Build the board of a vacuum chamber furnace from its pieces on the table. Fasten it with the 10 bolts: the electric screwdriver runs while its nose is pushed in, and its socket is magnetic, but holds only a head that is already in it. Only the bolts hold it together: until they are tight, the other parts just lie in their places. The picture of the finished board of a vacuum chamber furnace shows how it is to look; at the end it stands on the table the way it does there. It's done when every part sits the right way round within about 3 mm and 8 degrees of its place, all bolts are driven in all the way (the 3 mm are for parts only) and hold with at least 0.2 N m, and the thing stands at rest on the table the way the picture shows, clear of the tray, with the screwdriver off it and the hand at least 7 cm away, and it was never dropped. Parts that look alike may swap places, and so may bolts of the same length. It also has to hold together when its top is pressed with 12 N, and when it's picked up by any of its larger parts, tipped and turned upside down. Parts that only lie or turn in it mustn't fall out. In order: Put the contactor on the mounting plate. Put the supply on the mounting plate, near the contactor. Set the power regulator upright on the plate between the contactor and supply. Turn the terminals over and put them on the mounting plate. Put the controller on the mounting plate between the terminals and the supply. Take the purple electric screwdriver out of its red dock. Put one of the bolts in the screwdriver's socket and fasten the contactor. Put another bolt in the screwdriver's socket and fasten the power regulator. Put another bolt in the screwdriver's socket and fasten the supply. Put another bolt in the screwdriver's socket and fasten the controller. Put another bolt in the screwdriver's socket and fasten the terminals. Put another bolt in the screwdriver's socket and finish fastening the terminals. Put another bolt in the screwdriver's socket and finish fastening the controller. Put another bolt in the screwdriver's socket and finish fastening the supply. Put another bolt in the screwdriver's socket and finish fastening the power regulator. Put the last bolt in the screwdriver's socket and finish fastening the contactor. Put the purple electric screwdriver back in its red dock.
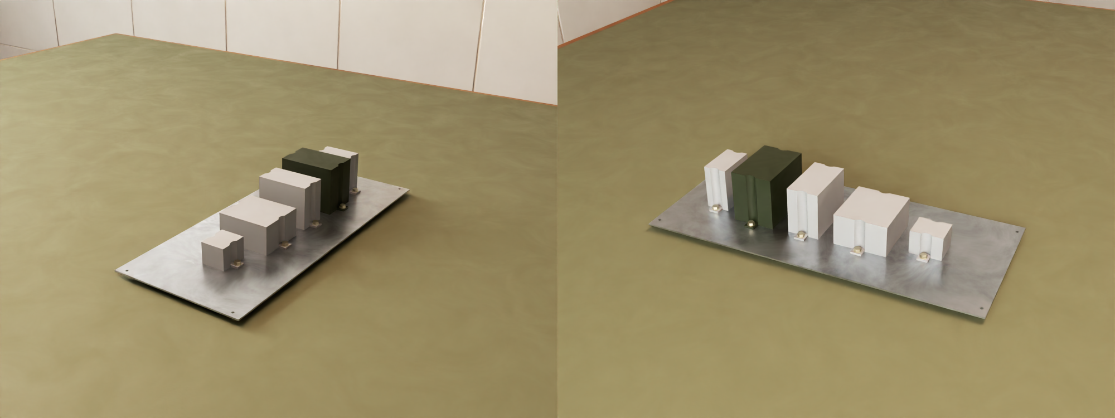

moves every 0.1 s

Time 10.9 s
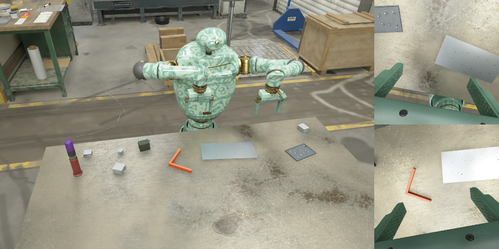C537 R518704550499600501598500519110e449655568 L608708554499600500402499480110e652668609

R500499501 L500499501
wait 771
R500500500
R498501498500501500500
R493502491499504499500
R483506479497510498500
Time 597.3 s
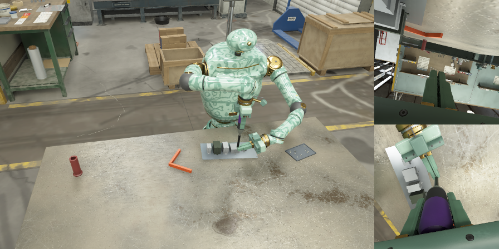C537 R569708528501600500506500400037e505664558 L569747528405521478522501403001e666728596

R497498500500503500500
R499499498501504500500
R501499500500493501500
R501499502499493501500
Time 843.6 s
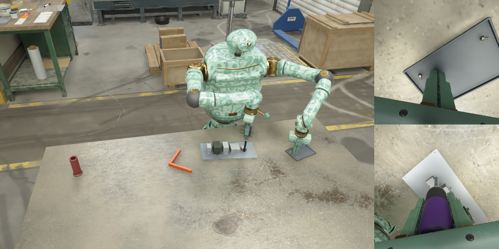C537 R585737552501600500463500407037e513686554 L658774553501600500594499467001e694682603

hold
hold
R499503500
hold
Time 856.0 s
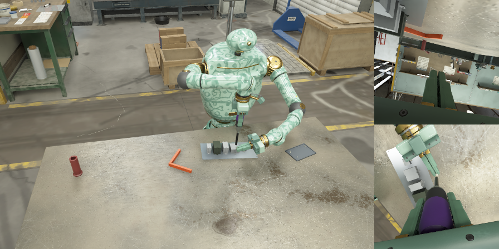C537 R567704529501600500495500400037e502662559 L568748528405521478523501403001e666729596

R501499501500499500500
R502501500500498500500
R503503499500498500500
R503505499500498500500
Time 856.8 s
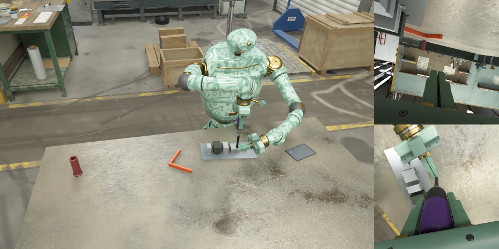C537 R568708528501600500499500400037e504664559 L568748528405521478523501403001e666729596

R500499500500498500500
R500499499500495500500 L500498500
R501499501500499500500
R502499504500507500500
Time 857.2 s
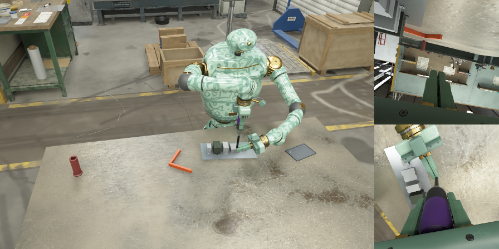C537 R568708528501600500500500400037e504664559 L568748528405521478523501403001e665729596

R500499504500504500500
R498499501500495500500
R498499499500496500500
R501499499500505500500e503504498
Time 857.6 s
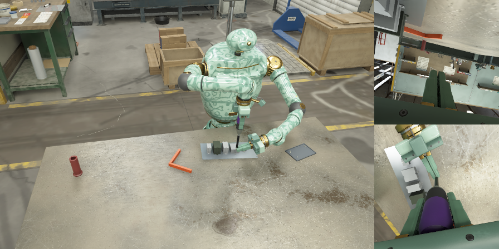C537 R568708528501600500501500400037e503664559 L568748528405521478523501403001e665729596

R502499501500504500500
R500499503500496500500
R498499502500496499500
R498499500500505499500
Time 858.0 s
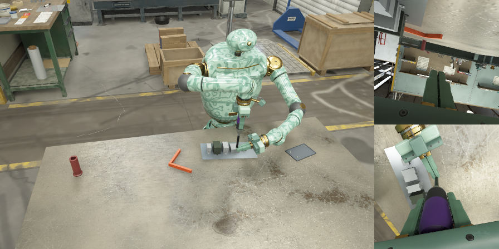C537 R568708528502600500500500400037e503665558 L568748528405521478523501403001e666729596

R499499499500502500500
R501499501500490501500 L500499501
R501499502500495500500
R500499502500512500500
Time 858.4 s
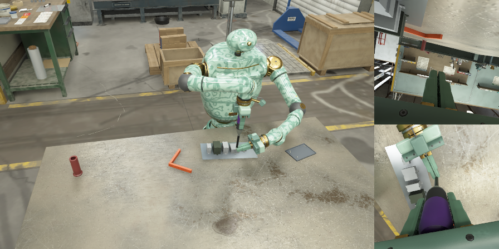C537 R568708528501600500505500400037e504665558 L568748528405521478523501403001e666729596

R499500501
R500500501500500500500
R500499501500493500500
hold
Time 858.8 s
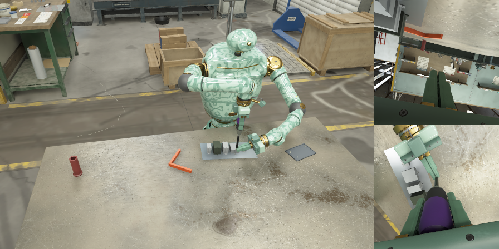C537 R568708528501600500499500400037e504665558 L568748528405521478523501403001e666729596

hold
hold
hold
hold
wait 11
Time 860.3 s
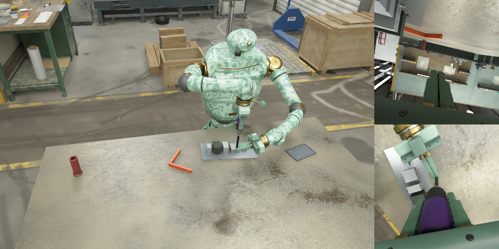C537 R568709528501600500499500400037e504665558 L568748528405521478523501403001e666729596

hold
hold
hold
hold
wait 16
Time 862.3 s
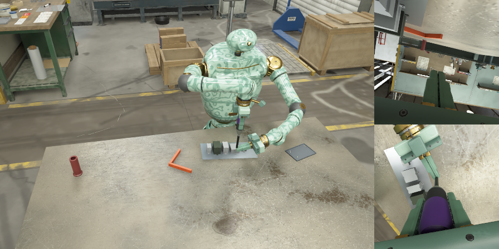C537 R568709528501600500499500400037e504665558 L568748528405521478523501403001e666729596

hold
hold
hold
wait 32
L500499501499500500514
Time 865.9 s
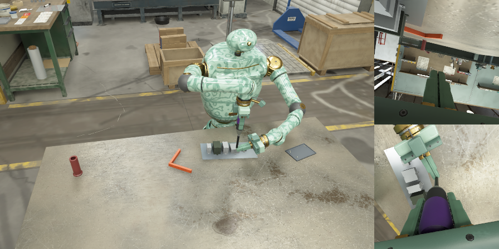C537 R568709528501600500499500400037e504665558 L568748528405521478523501403001e666729596

L500500501500500500508
L500500501500500500500
hold
hold
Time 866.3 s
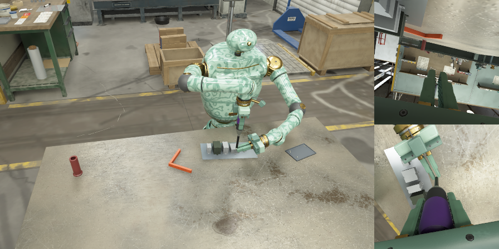C537 R568709528501600500499500400037e504665558 L568748528405521478523501403007e666729596

R500497501 L502499501
R500494502500501500500 L506498501
R502497508500505500500 L514497505501500498500
R504503518499511500500 L524496509501500496500
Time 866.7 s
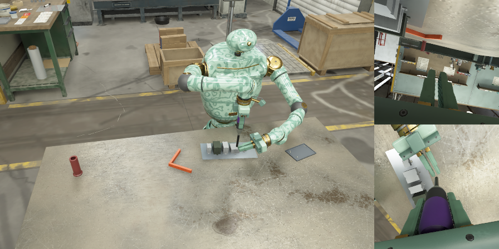C537 R569708530501600500494500400037e504665558 L572748529405523478523501403007e668729597

R505514528499516500500 L534499513503500491500
R507525534500521500500 L543503515506500486500e538467506
R506531532501520500500 L549505517507500482500
R505533525501515500500 L552508519508500480500
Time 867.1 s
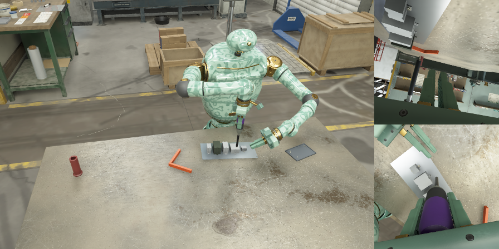C537 R571719543501600499468500405037e501673557 L590749535412544480524503403007e683717601

R502532516501508500500 L553509521508500478500
R500530508500503500500 L553509522508500478493
R499522503 L553509521508499478500
R499513501500500500500 L553511520508499478500
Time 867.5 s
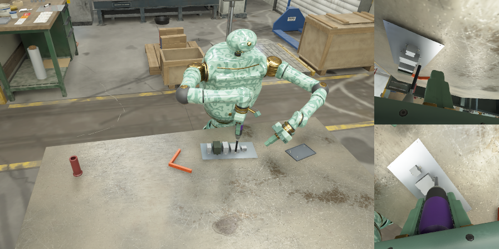C537 R572731546501600499463500407037e500681556 L613754544430570485527506404000e695702607

R499504501 L554511518508499478500
R500500501 L555510518508499478500
L556508518508498477500
L555506519507498477500e508474510
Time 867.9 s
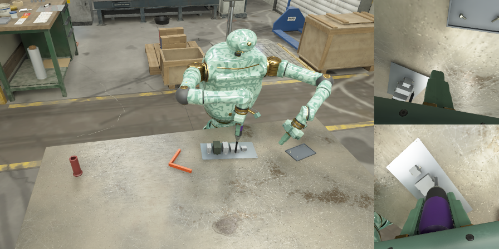C537 R572732546501600500463500407037e500682556 L636758551456589491532507405000e701692612

L556505520507498477500
L555504522507498477500
L555503522507498477500
L556503522506498477500
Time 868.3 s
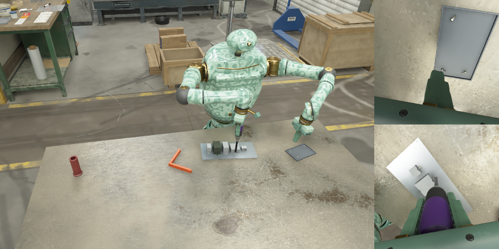C537 R572732546501600499463500407037e500682556 L660759560486599499537504407000e704684618

L555505521506498478500
L552506521506498478500
L541509516504498482500
L528514510503499488500
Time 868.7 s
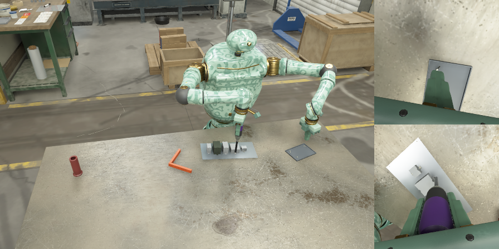C537 R572732546501600499463500407037e500682556 L679763568512599505540500408000e706680622

L516515505502499493500
L506513502
L500507500
hold
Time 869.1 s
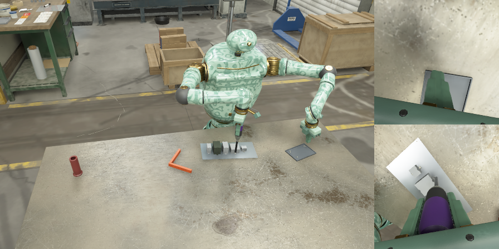C537 R572732546501600499463500407037e500682556 L682767568516599507541499409000e705682621

hold
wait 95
R500499502 L500501500500501500500
R500499504 L499504499
R500500504 L498505499500502500500
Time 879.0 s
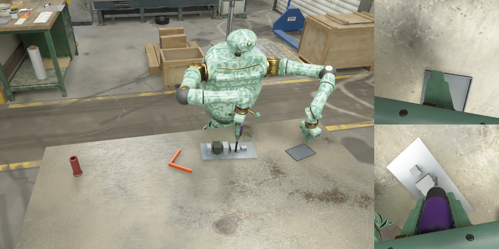C537 R572732546501600499463500407037e500682556 L682768568516598506540500408000e705683620

R500500503 L498505499
R501500503 L499505500
R501499504 L499505500500501499500
R500500503 L499505499
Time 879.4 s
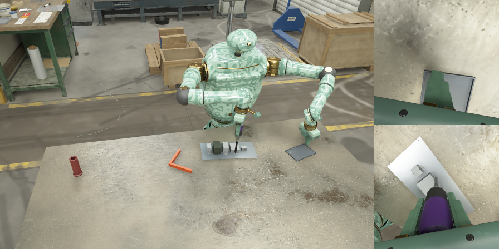C537 R572733548501600499463500407037e500683556 L681771567517598506538499408000e704684619

R500501502 L499505499500501500500e498499496
R500501502 L499504499
R500500502 L499503500
R499500502 L497501500
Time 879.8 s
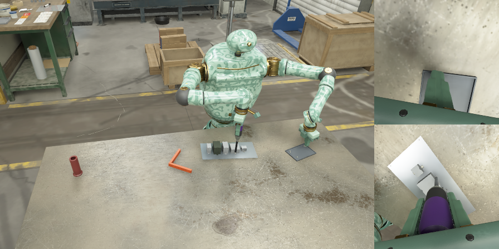C537 R572734548501600499463500407037e500683556 L681773567517598506537500407000e704684617

R499501501 L496500499
L495499498
R500500500 L495499498
R500499499 L495500498
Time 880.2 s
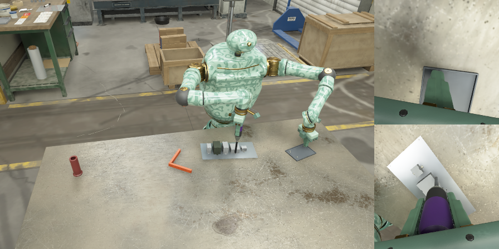C537 R572734548501600499463500407037e500684556 L679773566517598506537500407000e703684616

R500499499 L494500498
R499498499 L495499498
R499499500 L497498499499500501500
L500496501499500502514
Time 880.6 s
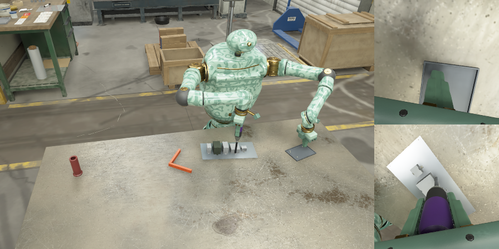C537 R572735547501600500463501407037e500684556 L677773565516598506537499407000e702684615

L501494501498500503509
L502494501498500504500
L501494500498500506500
L501494500497500506500
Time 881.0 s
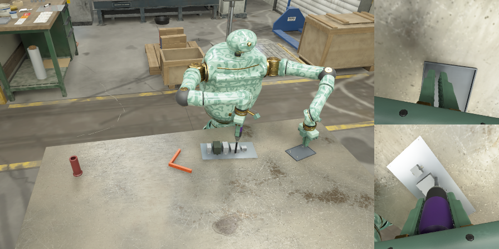C537 R572735547501600500463500407037e500684556 L677770565510599503537499407008e704684618

L501494501497500506500
L500494501497500507500
L500495500498500506500
hold
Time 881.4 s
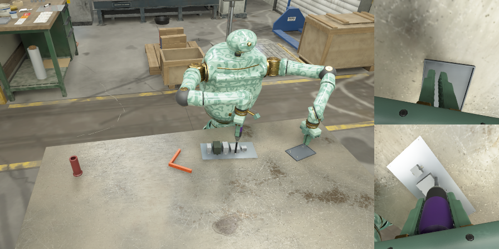C537 R572735547501600500463500407037e500684556 L678768565501600500538499407008e707684624

hold
hold
L500499501
hold
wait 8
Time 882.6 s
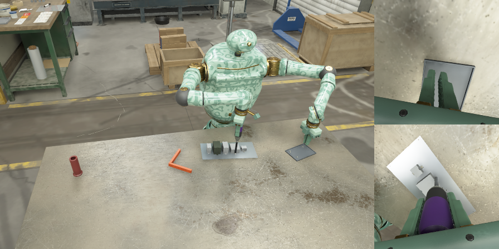C537 R572735547501600500463500407037e500684556 L678768565501600500538499407008e707684624

hold
hold
hold
hold
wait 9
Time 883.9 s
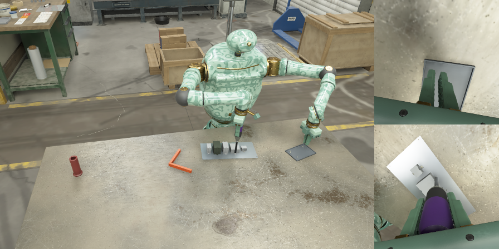C537 R572735547501600500463500407037e500684556 L678768565501600500538499407008e707684624

hold
hold
hold
hold
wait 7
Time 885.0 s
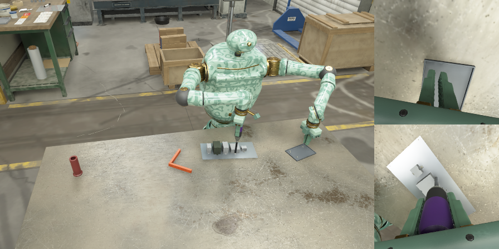C537 R572735547501600500463500407037e500684556 L678768565501600500538499407008e707684624

hold
hold
hold
hold
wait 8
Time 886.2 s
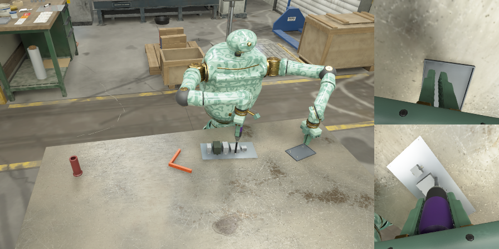C537 R572735547501600500463500407037e500684556 L678768565501600500538499407008e707684624

hold
hold
R500499501 L499500500500503500500
R500500501 L499502501500506500500
R500502501 L499503501500511500500
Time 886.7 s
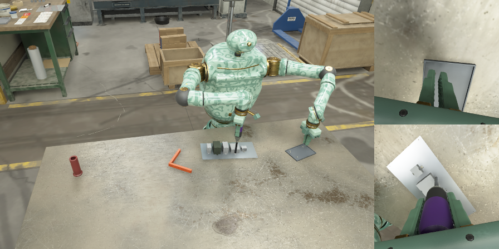C537 R572735548501600500463500407037e500684556 L678769565501600500532499405008e707685623

R500503500 L499504500500515500500
R500503500 L499504500500517500500
L500505500500517500500
R499503500 L500505499500516500500
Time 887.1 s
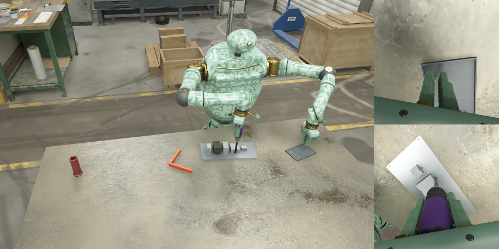C537 R572736548501600500463500407037e500685555 L678771565501600499508499400008e707685623

L499505499500514500500
R499503500 L498505500500510500500
L499504500500505500500
L499504500
